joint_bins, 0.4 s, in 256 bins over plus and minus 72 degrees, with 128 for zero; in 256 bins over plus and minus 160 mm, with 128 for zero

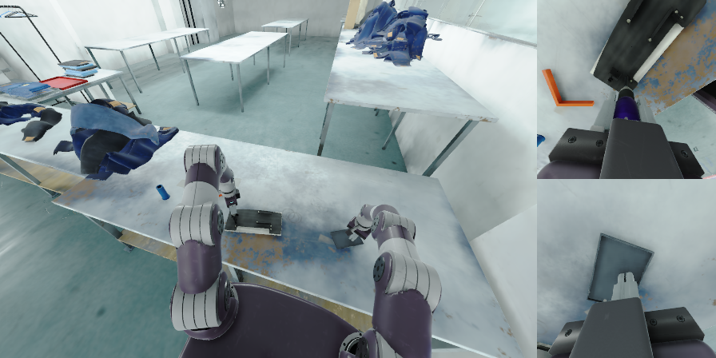R joints 8 74 21 45 0 40 24, 567 -255 37, 0 0 -100, -52 -85 0, 2. L joints 23 46 17 87 1 30 -75, 467 358 163, 1 0 -100, -79 -62 0, 37. Torso joints 789. Base. Camera 22 26 906, 67 22 -71, 31 -95 0

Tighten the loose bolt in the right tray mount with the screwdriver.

128 128 128 128 128 128 128 0 128 128 128 128 128 128 128 0 128 128 128 128
